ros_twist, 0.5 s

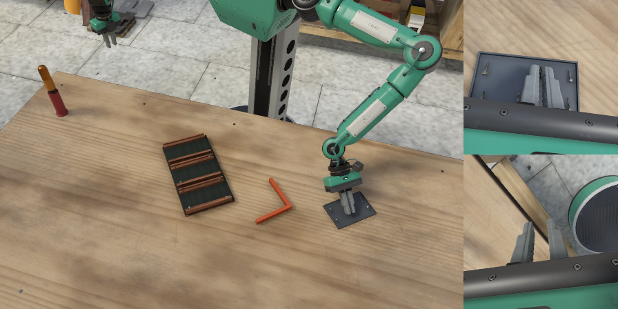R 431 -439 160, 0 0 -100, -100 5 0, 18. L 422 695 29, 39 65 -65, 86 -51 0, 6. Base. Camera 1186 827 1122, -49 -40 -77, -64 77 0

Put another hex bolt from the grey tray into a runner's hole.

right_twist: {linear: {x: 0.000, y: 0.000, z: 0.000}, angular: {x: 0.00, y: 0.00, z: 0.00}}
right_gripper: {position: 0.018}
left_twist: {linear: {x: 0.073, y: -0.160, z: 0.055}, angular: {x: -0.36, y: 0.20, z: 0.02}}
left_gripper: {position: 0.004}
cmd_vel: {linear: {x: 0.000, y: 0.000}, angular: {z: 0.000}}
